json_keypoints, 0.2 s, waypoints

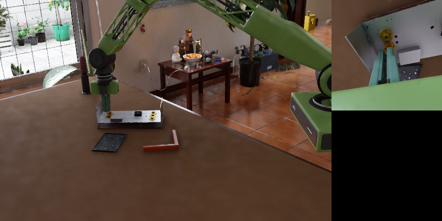R 947 -194 50, 0 9 -100, -100 2 0, 5. Base. Camera 608 1386 725, 5 -92 -39, -100 -4 -4
{"arm": {"points": [947.1, -204.0, 169.7, 959.6, -193.9, 50.2, 934.7, -193.4, 50.2]}, "base": [0.0, 0.0, 0.000]}

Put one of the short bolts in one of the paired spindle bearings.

{"arm": {"points": [949.1, -204.6, 164.7, 959.3, -194.5, 45.2, 938.8, -194.0, 45.2]}}
